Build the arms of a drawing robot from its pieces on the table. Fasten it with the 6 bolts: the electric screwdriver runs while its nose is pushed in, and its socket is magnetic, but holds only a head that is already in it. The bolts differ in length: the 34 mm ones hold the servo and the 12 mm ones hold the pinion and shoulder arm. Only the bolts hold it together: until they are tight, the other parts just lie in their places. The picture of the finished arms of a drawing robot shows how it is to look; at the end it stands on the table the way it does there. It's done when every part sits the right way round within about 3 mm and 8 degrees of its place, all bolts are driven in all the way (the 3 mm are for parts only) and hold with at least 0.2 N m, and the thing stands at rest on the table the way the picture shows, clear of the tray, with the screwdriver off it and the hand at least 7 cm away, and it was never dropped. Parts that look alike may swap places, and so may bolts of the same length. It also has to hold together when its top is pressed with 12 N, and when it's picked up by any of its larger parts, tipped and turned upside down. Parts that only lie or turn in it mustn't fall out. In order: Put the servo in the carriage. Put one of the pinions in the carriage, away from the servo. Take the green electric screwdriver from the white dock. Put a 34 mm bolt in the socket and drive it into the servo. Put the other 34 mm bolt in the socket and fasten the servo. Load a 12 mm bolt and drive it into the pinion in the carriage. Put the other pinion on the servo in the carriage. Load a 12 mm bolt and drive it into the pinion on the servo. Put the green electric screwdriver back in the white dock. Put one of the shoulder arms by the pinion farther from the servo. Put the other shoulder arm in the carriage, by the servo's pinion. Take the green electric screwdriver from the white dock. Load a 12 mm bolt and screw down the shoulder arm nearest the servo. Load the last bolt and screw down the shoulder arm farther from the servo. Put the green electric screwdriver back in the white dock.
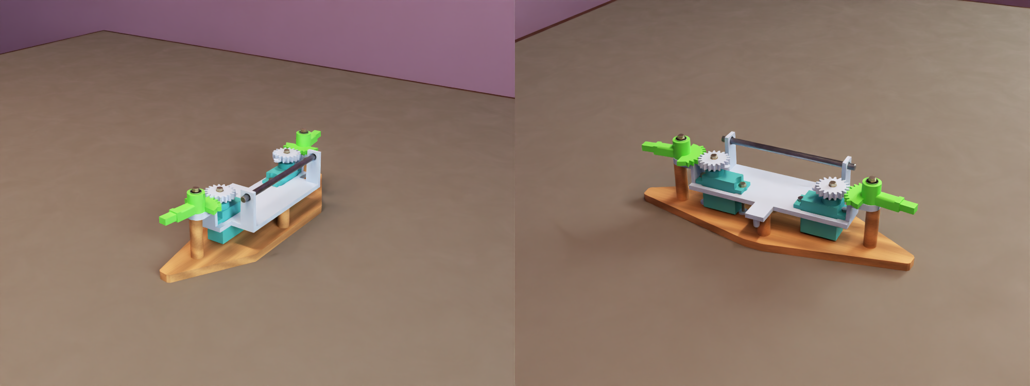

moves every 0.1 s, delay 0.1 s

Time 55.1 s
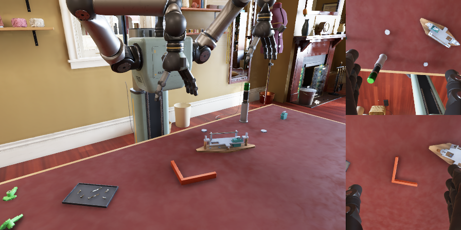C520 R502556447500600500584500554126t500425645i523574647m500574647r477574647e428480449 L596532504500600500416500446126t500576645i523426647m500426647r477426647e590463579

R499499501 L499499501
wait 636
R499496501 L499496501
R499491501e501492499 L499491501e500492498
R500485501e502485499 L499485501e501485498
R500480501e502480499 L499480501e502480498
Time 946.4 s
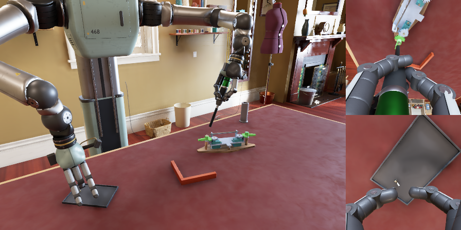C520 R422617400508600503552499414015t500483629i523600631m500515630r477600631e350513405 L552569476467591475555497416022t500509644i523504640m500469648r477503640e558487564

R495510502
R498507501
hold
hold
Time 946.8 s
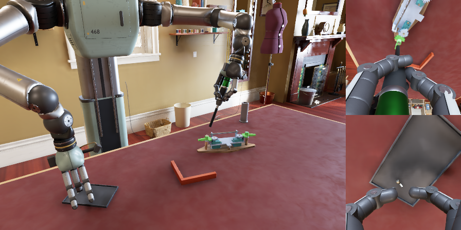C520 R421620400507600502550498413015t500483629i523600631m500515630r477600631e350515405 L552569476467591475555497416022t500509644i523504640m500469648r477503640e558487564

hold
hold
R499500500
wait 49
R498501501
R497504501
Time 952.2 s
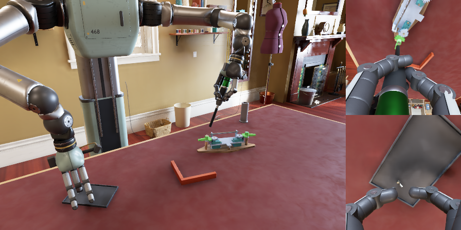C520 R421620400507600502550498414015t500483629i523600631m500515630r477600631e350515405 L552569476467591475555497416022t500509644i523504640m500469648r477503640e558487564

R496508501500499500500
R496512501500498500500e504503499
R496513501500498500500
R497510500 Li500501500m500537486
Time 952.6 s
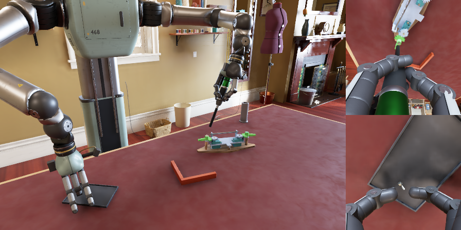C520 R420626400507600502552498415015t500483629i523600631m500515630r477600631e350516405 L552569476467591475555497416022t500509644i523504640m500469648r477503640e558488565

R498507501
R499504501
hold
hold
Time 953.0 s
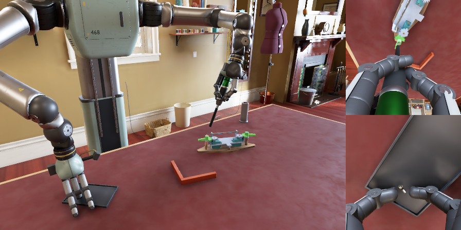C520 R420627400507600502552498415014t500483628i523600631m500515630r477600631e351517406 L552569476467591475555497417022t500509644i523504640m500469648r477503640e558488565

hold
Rt500500501
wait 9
Rt500500501
Rt500500502
R499502501
R499504501
R499506500t500501501i500503498m500499500r500502498
Rt500501500i500502498m500498499
Rt500503498i500499500m500494497r500500499
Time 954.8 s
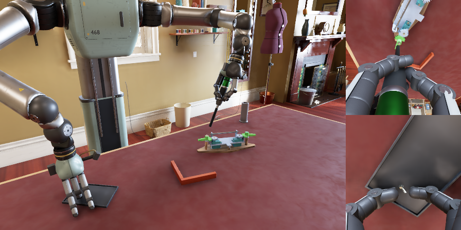C520 R419627400507600503552499415013t500484628i523601631m500515630r477600632e351517406 L552569476467591475555497416022t500509644i523505640m500469648r477503640e558488564

Rt500506497i500494505m500490495r500497502
Rt500507497i500494505m500490495r500495504
Rt500507498i500494505m500493497r500494505
R498500501500500500500t500506499i500494505m500495499r500494505
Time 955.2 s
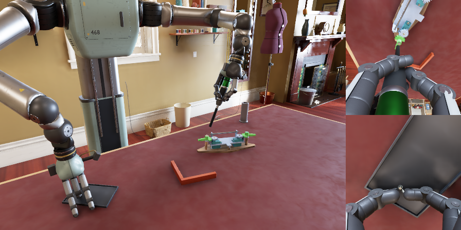C520 R420627400507600501552498415000t500489625i523596635m500505625r477596635e351517406 L552569476467591475555497416022t500509644i523505640m500469648r477503640e558488564

R498499501t500505500i500493505m500496500r500493505
Ri500493504m500495499
Rt500504499i500495503
Ri500494504r500494504
